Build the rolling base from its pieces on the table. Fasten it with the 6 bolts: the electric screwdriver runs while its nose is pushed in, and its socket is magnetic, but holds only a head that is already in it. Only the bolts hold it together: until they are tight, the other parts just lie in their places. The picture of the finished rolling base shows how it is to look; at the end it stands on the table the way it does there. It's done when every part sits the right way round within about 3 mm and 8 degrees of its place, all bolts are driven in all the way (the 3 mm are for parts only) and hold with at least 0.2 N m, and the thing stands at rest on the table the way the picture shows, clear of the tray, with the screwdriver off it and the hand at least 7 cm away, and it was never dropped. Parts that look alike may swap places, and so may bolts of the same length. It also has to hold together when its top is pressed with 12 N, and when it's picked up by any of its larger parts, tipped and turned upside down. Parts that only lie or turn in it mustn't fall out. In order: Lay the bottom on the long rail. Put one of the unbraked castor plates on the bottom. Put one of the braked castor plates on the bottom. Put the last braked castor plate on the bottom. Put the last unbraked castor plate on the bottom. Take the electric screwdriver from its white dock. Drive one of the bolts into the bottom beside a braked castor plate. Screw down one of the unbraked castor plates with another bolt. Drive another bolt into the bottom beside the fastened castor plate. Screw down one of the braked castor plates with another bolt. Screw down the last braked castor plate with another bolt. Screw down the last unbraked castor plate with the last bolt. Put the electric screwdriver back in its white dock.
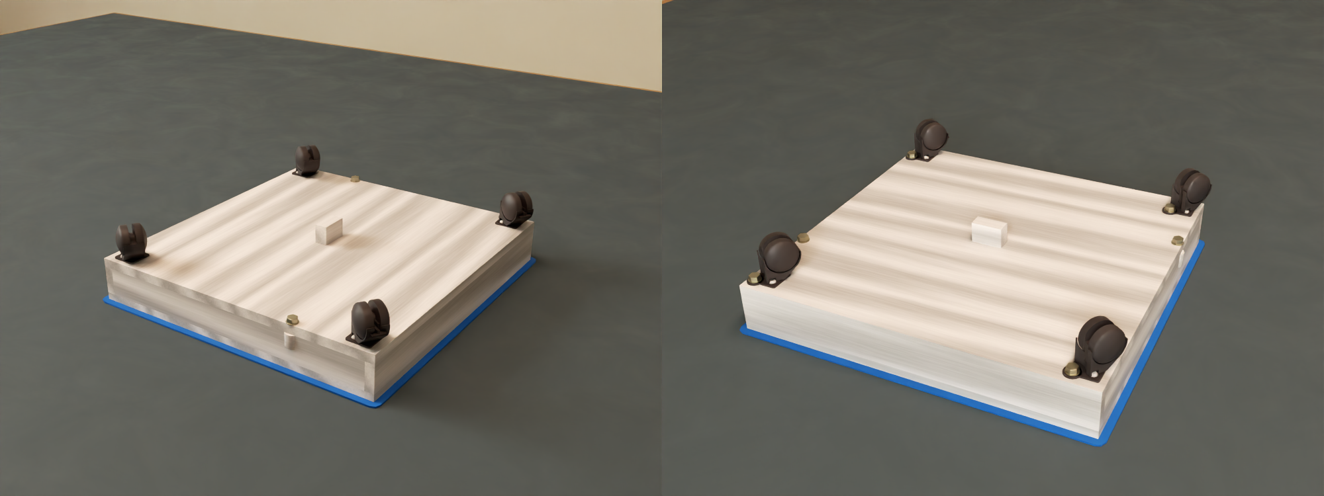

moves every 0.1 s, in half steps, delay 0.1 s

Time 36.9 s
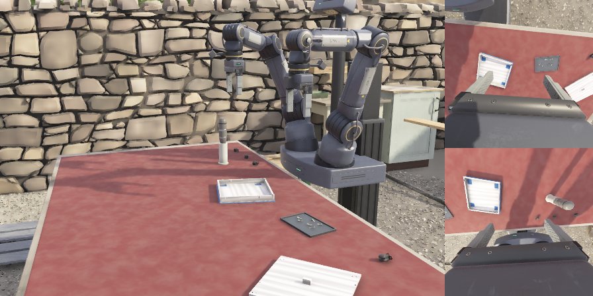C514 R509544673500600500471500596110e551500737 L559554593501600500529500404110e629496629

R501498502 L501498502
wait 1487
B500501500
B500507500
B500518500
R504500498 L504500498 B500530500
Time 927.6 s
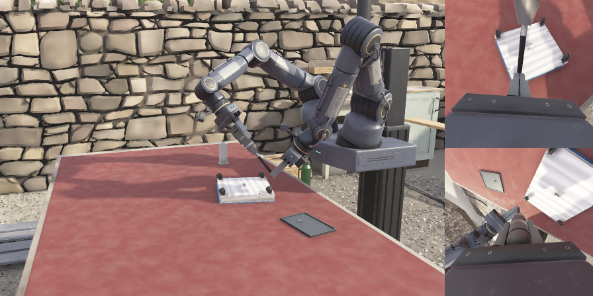C514 R518579609560576474461556573036e532506679 L540608599439575525539500592001e597493558

hold
hold
hold
hold
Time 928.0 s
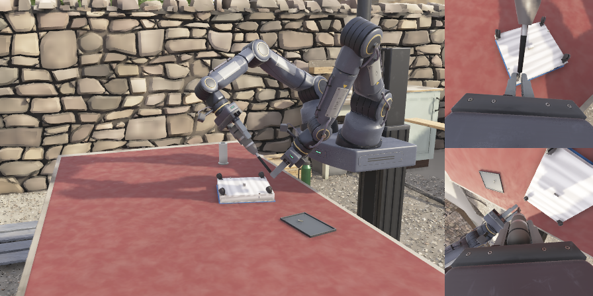C514 R518579609559576474461555573036e532506679 L540609599439575526539500592008e597493557

R501494502 L503496501
R491482509 L514486496
R481468516501500502500 L524478485498500496500
R475454527503500512500 L526490461497496484500
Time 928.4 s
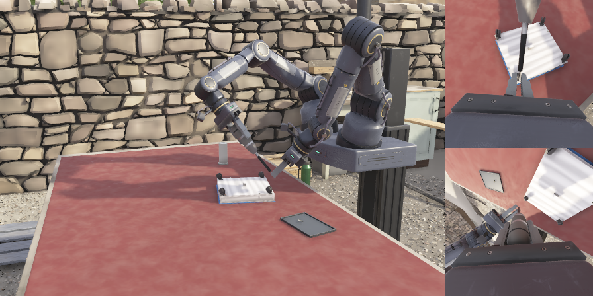C514 R517578609560576474461555573036e532506679 L541607598439575525539500592008e599492557

R472446539508500523500 L526510437494494474500
R472442548512500530500 L524520423492492468500
R471446551514500531500 L523522421491492467500
R468462555515500533500 L525522420489492467500
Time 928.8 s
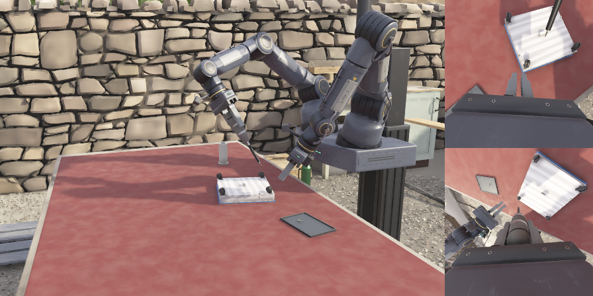C514 R511568616548585479453545576036e536497683 L547609586451585520535498594008e608489557

R468482555513500533500 L525524422489492467500
R469506552513500533500 L525522420489490467500
R467528553515500533500 L524520423489490467500
R470546554515500533500 L525522420487490467500
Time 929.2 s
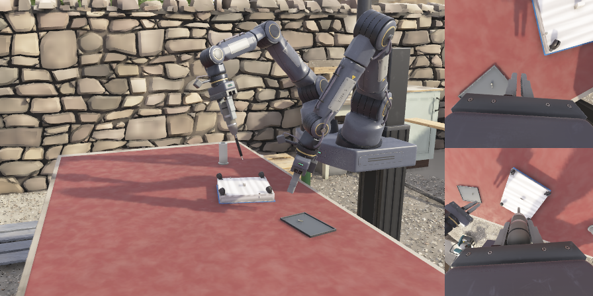C514 R504564627524596489445524580036e544487687 L552614569473595512528496596008e606489558

R472552553513500532500 L524524423487492468500
R480552538508500523500 L520530438488494475500
R489546523507500515500 L515538456491494480500
R496540511 L509542476
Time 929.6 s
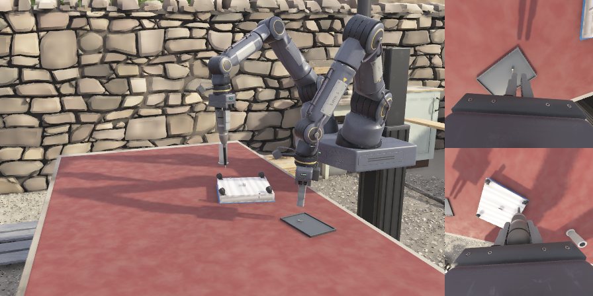C514 R498575637503600497442504581036e548483688 L557620552494600503522498598008e597492559

R499532503 L504536494
R501518502 L504522503
hold
R502496504
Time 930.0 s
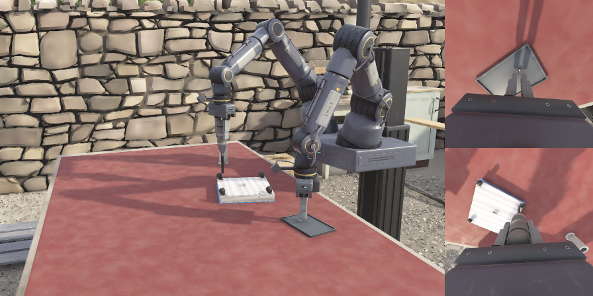C514 R497583638500600499442501581036e546485686 L558627549499600501520499598008e591497557

hold
hold
hold
hold
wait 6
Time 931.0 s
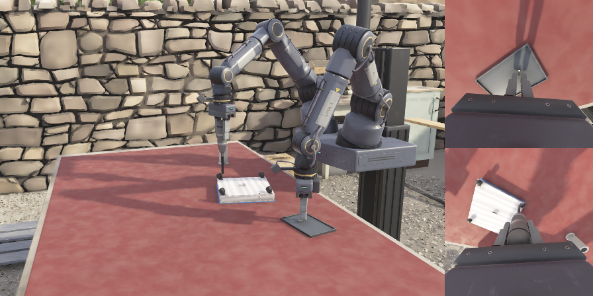C514 R497583638500600499442501581036e546485686 L558627549499600501520500598008e591497557

hold
hold
hold
hold
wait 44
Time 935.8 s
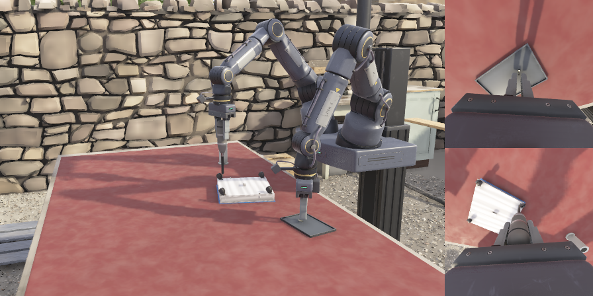C514 R497583638500600499442501581036e546485686 L558627549499600501520499598008e591497557

hold
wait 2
R499500503
R496504502
R497506504
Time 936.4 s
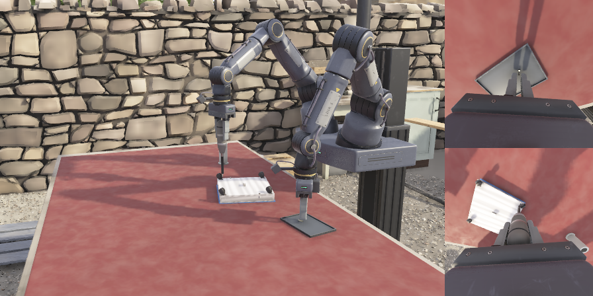C514 R496584638500600499442501581036e546485686 L558627549499600501520500598008e591497557

R499506503
R502506504
R502504504
R502502504
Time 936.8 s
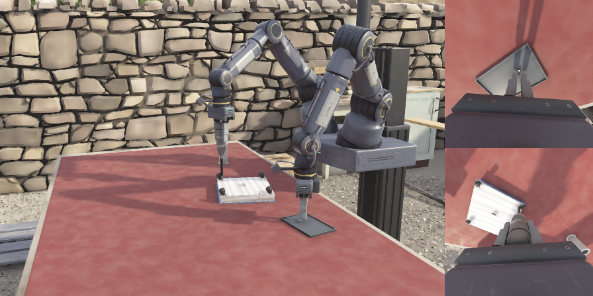C514 R496586638500600499442501581036e545486685 L558627549499600501520499598008e591497557

R501500502
R501500502
R503502501
R503504501
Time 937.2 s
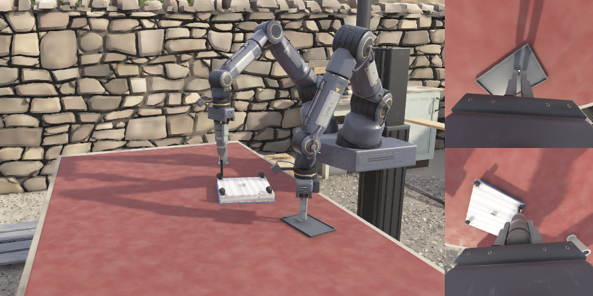C514 R496587638500600499442501581036e545487685 L558627549499600501520499598008e591497557

R501504502
hold
hold
hold
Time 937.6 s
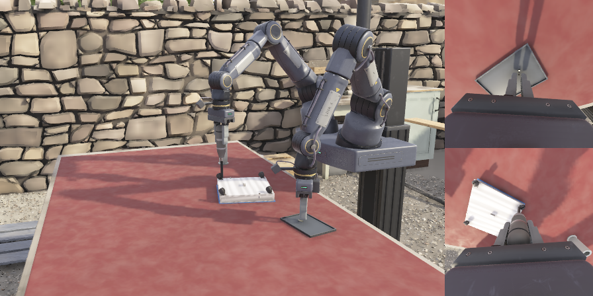C514 R496588638500600499442501581036e544487685 L558627549499600501520499598008e591497557

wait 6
R501498502
R500498500
R498500501
R498500501
R500498500
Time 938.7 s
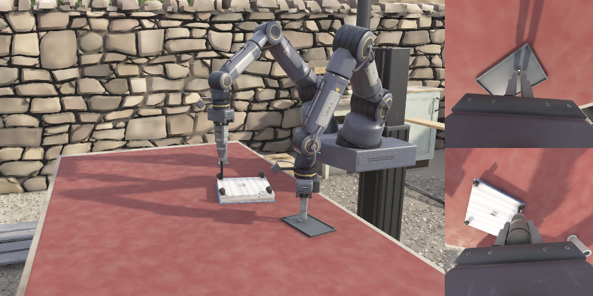C514 R496588638501600500442500581036e544488684 L558627549499600501520500598008e591497557

R502498499
R504498500
R505498502
R503498505
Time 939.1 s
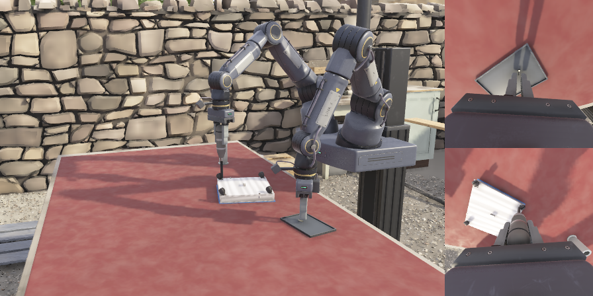C514 R496588638500600500442500581036e544488684 L558627549499600501520499598008e591497557

R499498507
R497498504
R496498500
R496498497
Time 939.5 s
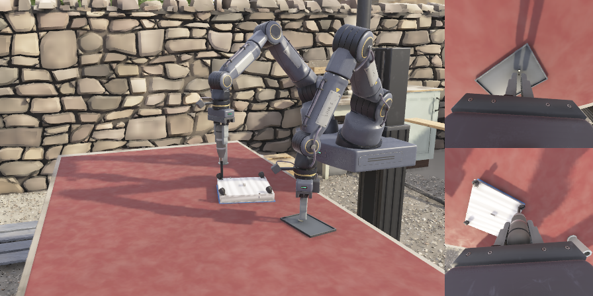C514 R496588638500600499442501581036e544488685 L558627549499600501520499598008e591497557

R501498497
R506498499
R508498503
R506498504
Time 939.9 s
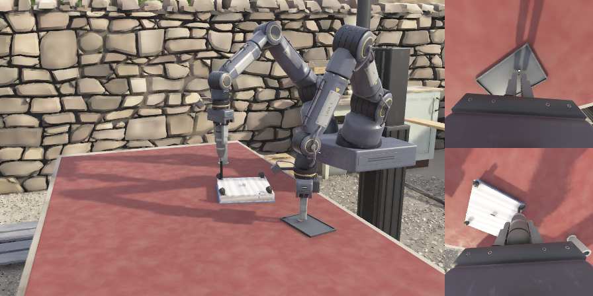C514 R496588638500600500442500581036e544488684 L558627549499600501520500598008e591497557

R503498505
R500498504
R498498501
hold
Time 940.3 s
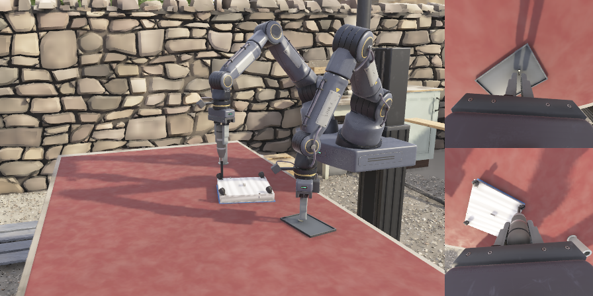C514 R496588638500600499442501581036e545487685 L558627549499600501520499598008e591497557

hold
hold
hold
Re491504509
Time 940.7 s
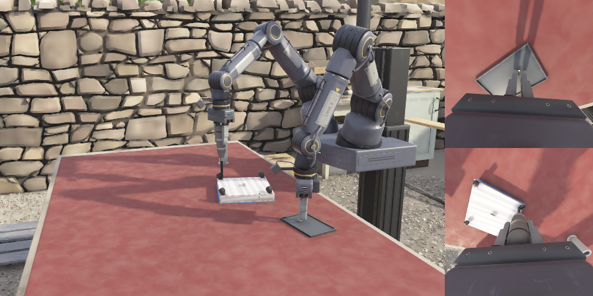C514 R496588638500600500442500581036e544488684 L558627549499600501520500598008e591497557

hold
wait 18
R501502502
R501504502
R501506502
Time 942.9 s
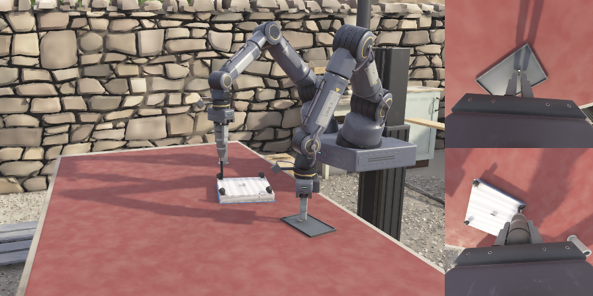C514 R496588638500600500442500581036e543488685 L558627549499600501520500598008e591497557

hold
hold
R501506502
hold
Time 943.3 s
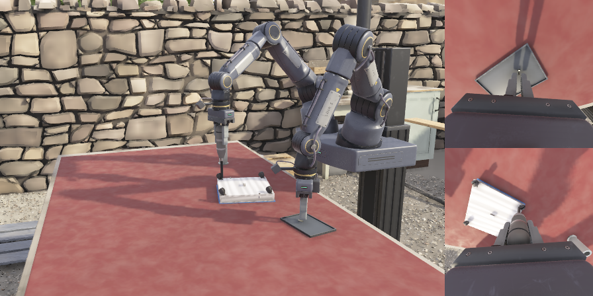C514 R496588638500600500442500581036e543488685 L558627549499600501520500598008e591497557

hold
hold
hold
hold
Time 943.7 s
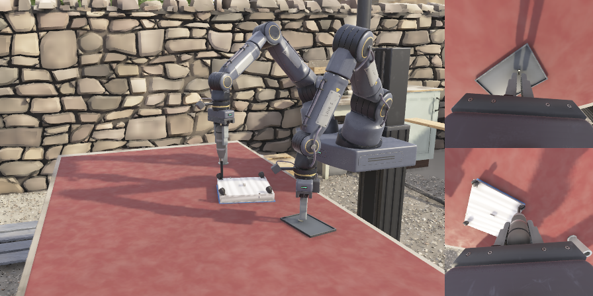C514 R496588638500600500442500581036e543488685 L558627549499600501520500598008e591497557

hold
R501506502
hold
hold
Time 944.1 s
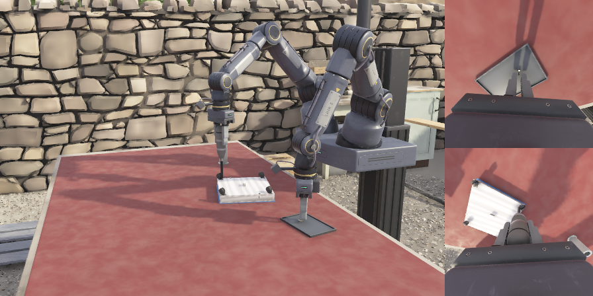C514 R496589638500600500442500581036e543488685 L558627549499600501520500598008e591497557

hold
R501506502
hold
hold
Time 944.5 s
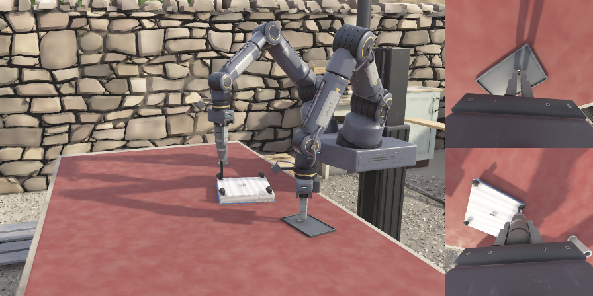C514 R496589638500600500442500581036e543488685 L558627549499600501520500598008e591497557

hold
R501506502
hold
hold
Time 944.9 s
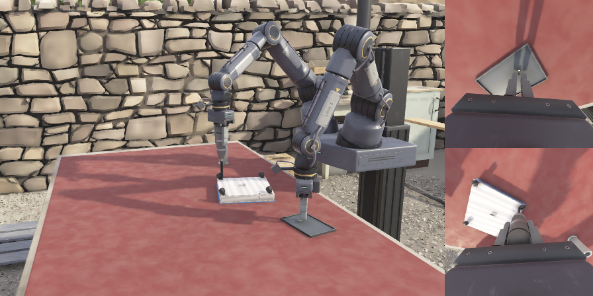C514 R496589638500600500442500581036e543489685 L558627549499600501520500598008e591497557

R501506502
hold
hold
hold
